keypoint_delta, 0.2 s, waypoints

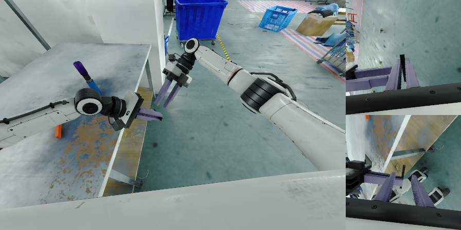R -51 396 352, -52 69 -50, 65 70 30, 43. L -67 421 298, 65 70 30, -51 70 -50, 10. Base. Head -6 54. Camera 534, 0 81 59, 100 0 0

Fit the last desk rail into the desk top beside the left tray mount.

R489499499501501500501501501 L491500498505492506495506495 B499500545
